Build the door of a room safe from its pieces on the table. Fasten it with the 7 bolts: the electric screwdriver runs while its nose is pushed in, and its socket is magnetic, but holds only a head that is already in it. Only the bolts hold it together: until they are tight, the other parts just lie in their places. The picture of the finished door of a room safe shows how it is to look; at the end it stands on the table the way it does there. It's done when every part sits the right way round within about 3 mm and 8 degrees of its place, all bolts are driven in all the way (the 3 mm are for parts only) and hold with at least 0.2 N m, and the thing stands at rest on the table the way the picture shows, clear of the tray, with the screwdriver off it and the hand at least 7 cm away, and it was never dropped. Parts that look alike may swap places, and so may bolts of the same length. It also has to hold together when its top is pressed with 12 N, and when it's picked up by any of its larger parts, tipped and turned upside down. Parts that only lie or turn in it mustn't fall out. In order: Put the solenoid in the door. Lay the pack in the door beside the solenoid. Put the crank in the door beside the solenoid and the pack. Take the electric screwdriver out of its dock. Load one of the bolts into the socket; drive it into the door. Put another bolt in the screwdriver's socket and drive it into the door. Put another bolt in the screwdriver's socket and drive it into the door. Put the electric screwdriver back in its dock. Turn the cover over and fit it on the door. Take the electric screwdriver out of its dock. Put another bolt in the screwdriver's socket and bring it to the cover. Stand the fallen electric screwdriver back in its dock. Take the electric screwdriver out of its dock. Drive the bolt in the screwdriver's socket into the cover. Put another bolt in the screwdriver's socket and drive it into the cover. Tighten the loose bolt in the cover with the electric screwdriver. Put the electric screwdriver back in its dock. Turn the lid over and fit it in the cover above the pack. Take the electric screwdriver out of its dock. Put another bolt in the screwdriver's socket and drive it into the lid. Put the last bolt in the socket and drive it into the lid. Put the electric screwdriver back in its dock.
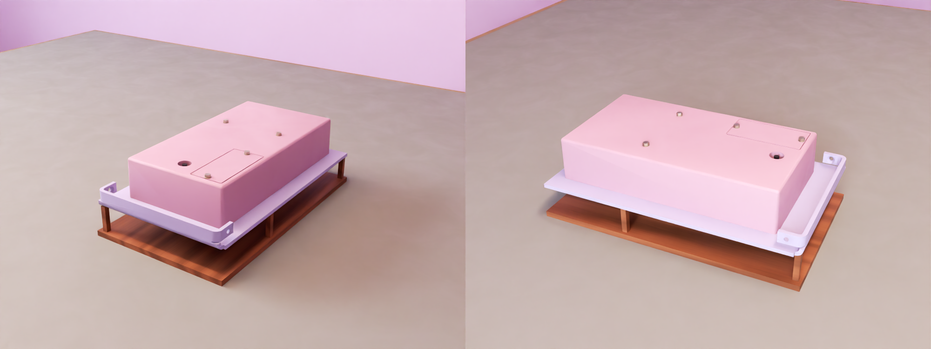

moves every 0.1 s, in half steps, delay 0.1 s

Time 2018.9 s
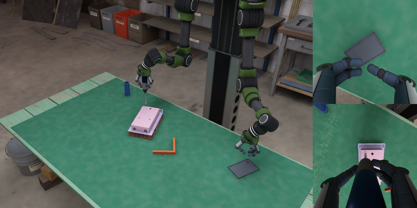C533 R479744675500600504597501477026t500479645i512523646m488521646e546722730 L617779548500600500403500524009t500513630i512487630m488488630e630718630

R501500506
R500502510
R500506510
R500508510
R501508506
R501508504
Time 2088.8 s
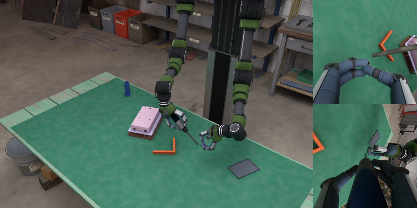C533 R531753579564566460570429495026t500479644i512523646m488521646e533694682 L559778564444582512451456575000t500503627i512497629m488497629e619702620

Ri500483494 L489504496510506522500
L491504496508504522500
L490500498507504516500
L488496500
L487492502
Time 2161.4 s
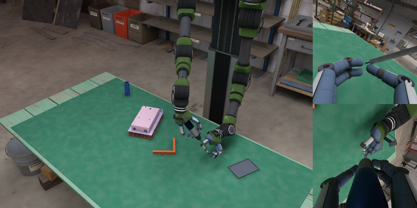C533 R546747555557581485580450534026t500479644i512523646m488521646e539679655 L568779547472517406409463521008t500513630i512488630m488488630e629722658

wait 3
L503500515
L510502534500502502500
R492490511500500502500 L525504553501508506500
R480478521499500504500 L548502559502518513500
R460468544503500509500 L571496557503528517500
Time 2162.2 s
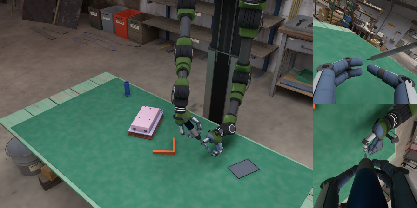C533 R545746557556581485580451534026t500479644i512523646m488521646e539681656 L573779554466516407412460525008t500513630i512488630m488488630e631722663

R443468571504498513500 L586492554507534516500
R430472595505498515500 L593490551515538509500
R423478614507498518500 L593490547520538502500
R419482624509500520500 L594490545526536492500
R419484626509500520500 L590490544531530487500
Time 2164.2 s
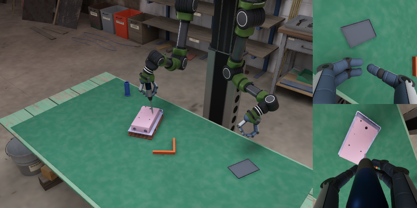C533 R484738645507600503595492529025t500479644i512523646m488520646e537719715 L625774581473591469404474506008t500513630i512488630m488488630e620720674

R438514599509500518500 L539494519537474476500
R455522571506498513500 L538494517534472478500
R474530542505498509500 L538494515534472478500
R488528520 L536494513530472479500
L533496510527474483500
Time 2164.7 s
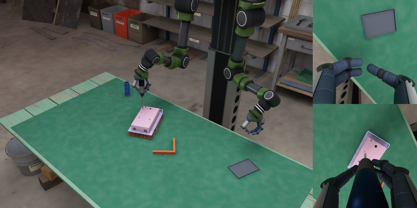C533 R475743659499600507596499529025t500479644i512523646m488520646e541721723 L632773584492599489402490484008t500513630i512488630m488488630e622720673

L527498509521478485500
R502500502500502502500 L519498507516484489500
L513496506511490494500
hold
L504498503502498498500
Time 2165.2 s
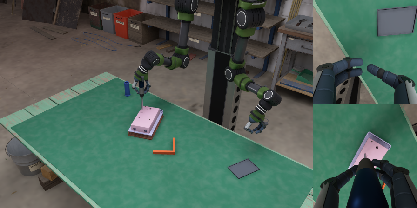C533 R474744659498600507596500529025t500479644i512523646m488520646e541721724 L636773586499600500404499472008t500513630i512488630m488488630e623721671

hold
hold
hold
hold
hold
hold
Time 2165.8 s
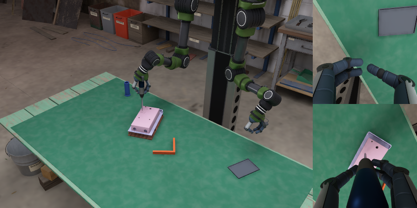C533 R474744659498600507596500529025t500479644i512523646m488520646e541721724 L636773586500600500404500472008t500513630i512488630m488488630e623721671

hold
hold
hold
hold
hold
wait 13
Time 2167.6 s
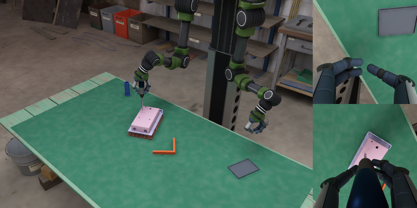C533 R474744659498600507596500529025t500479644i512523646m488520646e541721724 L636773586500600500404500472008t500513630i512488630m488488630e623721671

hold
hold
hold
hold
hold
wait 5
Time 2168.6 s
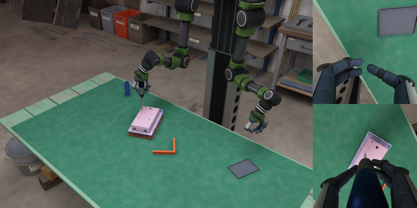C533 R474744659498600507596500529025t500479644i512523646m488520646e541721724 L636773586500600500404500472008t500513630i512488630m488488630e623721671

hold
hold
hold
hold
hold
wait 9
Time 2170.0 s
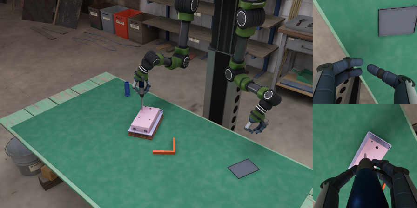C533 R474744659498600507596500529025t500479644i512523646m488520646e541721724 L636773586500600500404500472008t500513630i512488630m488488630e623721671

hold
hold
hold
hold
hold
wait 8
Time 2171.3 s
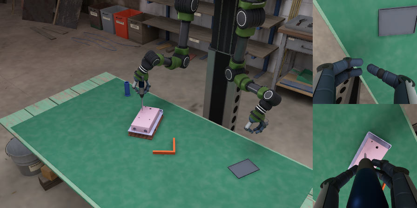C533 R474744659498600507596500529025t500479644i512523646m488520646e541721724 L636773586500600500404500472008t500513630i512488630m488488630e623721671

hold
hold
hold
hold
hold
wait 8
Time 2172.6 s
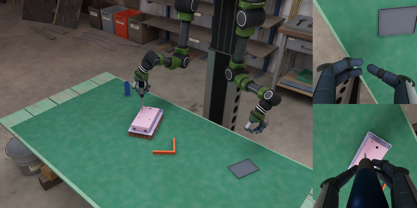C533 R474744659498600507596500529025t500479644i512523646m488520646e541721724 L636773586500600500404500472008t500513630i512488630m488488630e623721671

hold
hold
hold
hold
hold
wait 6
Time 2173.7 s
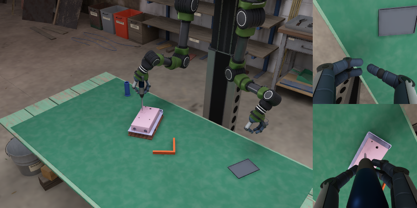C533 R474744659498600507596500529025t500479644i512523646m488520646e541721724 L636773586500600500404500472008t500513630i512488630m488488630e623721671

hold
hold
hold
hold
hold
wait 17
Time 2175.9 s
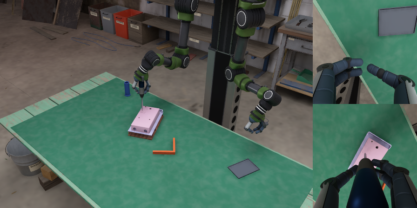C533 R474744659498600507596500529025t500479644i512523646m488520646e541721724 L636773586500600500404500472008t500513630i512488630m488488630e623721671

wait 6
Rt500519492
hold
hold
hold
hold
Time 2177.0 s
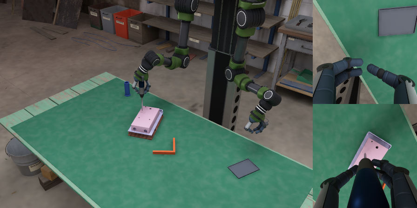C533 R474744659498600507596500529025t500480644i512523646m488521646e541721724 L636773586500600500404500472008t500513630i512488630m488488630e623721671

hold
hold
hold
hold
hold
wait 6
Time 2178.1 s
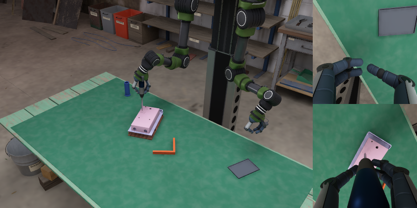C533 R474744659498600507596500529025t500480644i512523646m488521646e541721724 L636773586500600500404500472008t500513630i512488630m488488630e623721671

hold
hold
hold
hold
hold
hold
hold
Rt500518493
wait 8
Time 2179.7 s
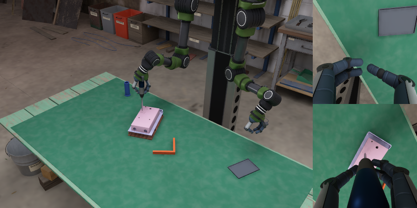C533 R474744659498600507596500529025t500480644i512523646m488521646e541721724 L636773586500600500404500472008t500513630i512488630m488488630e623721671

hold
hold
hold
hold
hold
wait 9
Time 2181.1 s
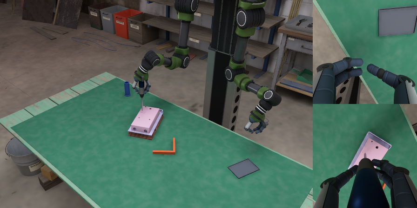C533 R474744659498600507596500529025t500480644i512523646m488521646e541721724 L636773586500600500404500472008t500513630i512488630m488488630e623721671

hold
hold
hold
hold
hold
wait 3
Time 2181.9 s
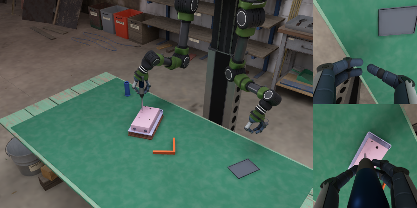C533 R474744659498600507596500529025t500480644i512523646m488521646e541721724 L636773586500600500404500472008t500513630i512488630m488488630e623721671

hold
hold
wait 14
R501500504
R501504504
R501506504
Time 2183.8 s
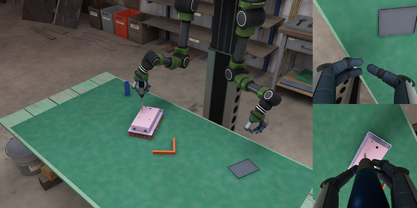C533 R474744659498600507596500529025t500480644i512523646m488521646e541721724 L636773586500600500404500472008t500513630i512488630m488488630e623721671

R501508504
R502508502
R502506502
R502504502
R502504502
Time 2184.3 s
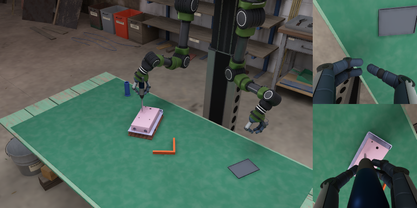C533 R475746659498600507596500529025t500480644i512523646m488521646e542721725 L636773586500600500404500472008t500513630i512488630m488488630e623721671

hold
R502504502
R500504500
R500506500
R500506500
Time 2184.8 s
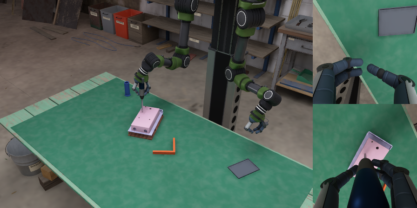C533 R474748659498600507596500529025t500480644i512523646m488521646e542721725 L636773586500600500404500472008t500513630i512488630m488488630e623721671

R502506502
R502506502
R502506502
hold
hold
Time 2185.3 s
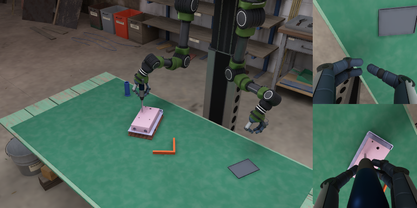C533 R474749659498600507596500529025t500480644i512523646m488521646e543721725 L636773586500600500404500472008t500513630i512488630m488488630e623721671

R502496502
hold
hold
hold
hold
hold
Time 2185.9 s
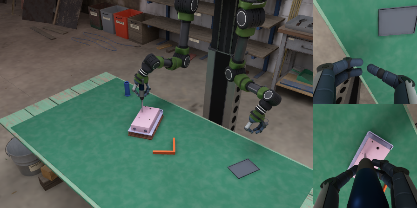C533 R474749659498600507596500529025t500480644i512523646m488521646e543721725 L636773586500600500404500472008t500513630i512488630m488488630e623721671

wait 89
R502500502
R502504502
R502506502
R502508502
R502508502
R502510502
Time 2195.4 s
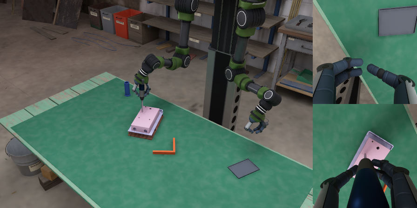C533 R475750659498600507596500529025t500480644i512523646m488521646e543721725 L636773586500600500404500472008t500513630i512488630m488488630e623721671

hold
hold
hold
hold
hold
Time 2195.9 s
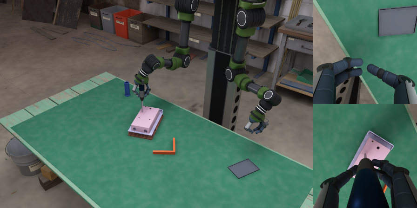C533 R475750659498600507596500529025t500480644i512523646m488520646e543721726 L636773586500600500404500472008t500513630i512488630m488488630e623721671

hold
hold
hold
hold
hold
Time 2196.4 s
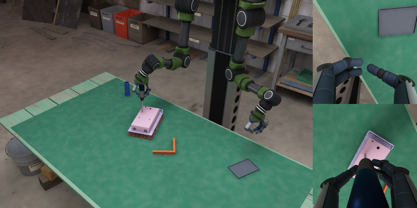C533 R475750659498600507596500529025t500480644i512523646m488520646e543721726 L636773586500600500404500472008t500513630i512488630m488488630e623721671

hold
hold
hold
hold
hold
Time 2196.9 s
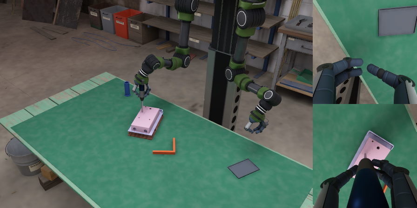C533 R475750659498600507596500529025t500480644i512523646m488520646e543721726 L636773586500600500404500472008t500513630i512488630m488488630e623721671

hold
hold
hold
R501508504
R501516504
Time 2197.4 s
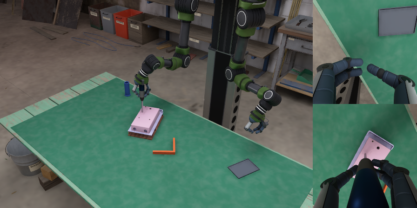C533 R475750659498600507596500529025t500480644i512523646m488520646e543721726 L636773586500600500404500472008t500513630i512488630m488488630e623721671

R501524504
R501526504m500487496
R503526505
R503526505t500518493i500484496
hold
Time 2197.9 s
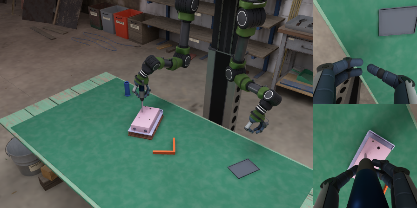C533 R475751659497600506596501529025t500480644i512523645m488521645e543721726 L637773586500600500404500472008t500513630i512488630m488488630e623721671

R501526504
hold
R501526504
R501528504
hold
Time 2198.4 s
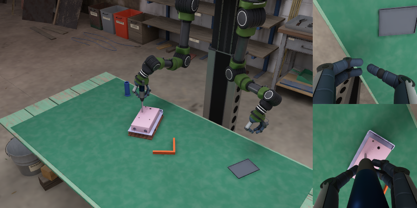C533 R475752659497600507596501529025t500480643i512524645m488521645e543721726 L637773586500600500404500472008t500513630i512488630m488488630e623721671

hold
R501526506
hold
R501526506
hold
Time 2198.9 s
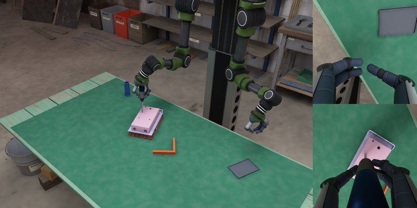C533 R475752659497600507596501529025t500480643i512524645m488521645e543721726 L637773586500600500404500472008t500513630i512488630m488488630e623721671

R503528505m500486496
R503528505
hold
hold
hold
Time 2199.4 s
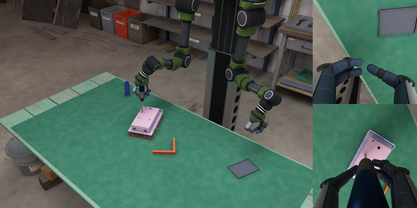C533 R475752659497600507596501529025t500480643i512524645m488521645e543721726 L637773586500600500404500472008t500513630i512488630m488488630e623721671

hold
hold
hold
hold
hold
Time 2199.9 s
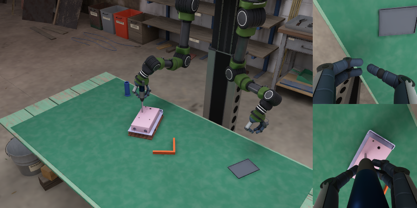C533 R475752659497600507596501529025t500480643i512524645m488521645e543721726 L637773586500600500404500472008t500513630i512488630m488488630e623721671

hold
hold
hold
hold
hold
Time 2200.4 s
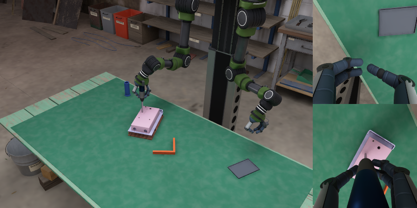C533 R475752659497600507596501529025t500480643i512524645m488521645e543721726 L637773586500600500404500472008t500513630i512488630m488488630e623721671

hold
hold
hold
hold
hold
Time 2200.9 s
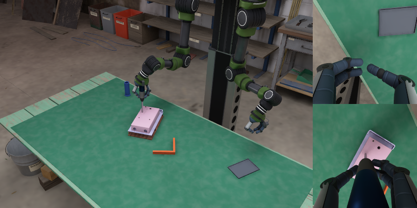C533 R475752659497600507596501529025t500480643i512524645m488521645e543721726 L637773586500600500404500472008t500513630i512488630m488488630e623721671

hold
hold
hold
hold
hold
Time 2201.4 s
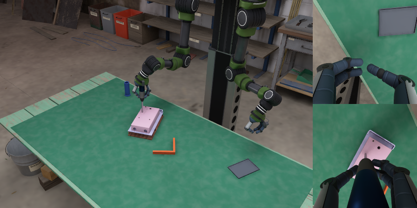C533 R475752659497600507596501529025t500480643i512524645m488521645e543721726 L637773586500600500404500472008t500513630i512488630m488488630e623721671

hold
hold
hold
hold
hold
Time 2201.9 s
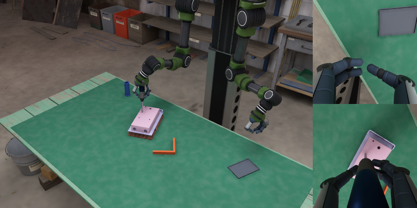C533 R475752659497600507596501529025t500480643i512524645m488521645e543721726 L637773586500600500404500472008t500513630i512488630m488488630e623721671

hold
hold
hold
hold
hold
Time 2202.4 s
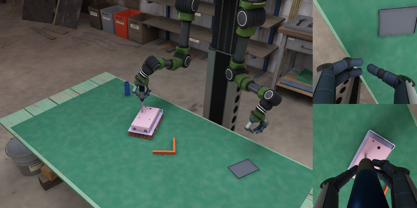C533 R475752659497600507596501529025t500480643i512524645m488521645e543721726 L637773586500600500404500472008t500513630i512488630m488488630e623721671

hold
hold
hold
hold
hold
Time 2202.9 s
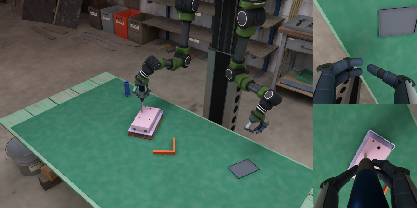C533 R475752659497600507596501529025t500480643i512524645m488521645e543721726 L637773586500600500404500472008t500513630i512488630m488488630e623721671

hold
hold
hold
hold
R501512506
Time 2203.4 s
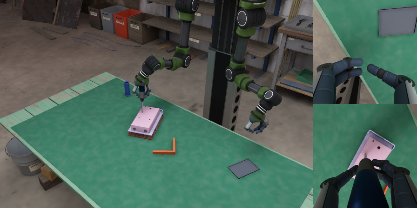C533 R475752659497600507596501529025t500480643i512524645m488521645e543721726 L637773586500600500404500472008t500513630i512488630m488488630e623721671

R503488507
R497460516500502498500
R491428529500508498500i500483495
R480420557500516500500m500486495
R472424587500522500500i500482494
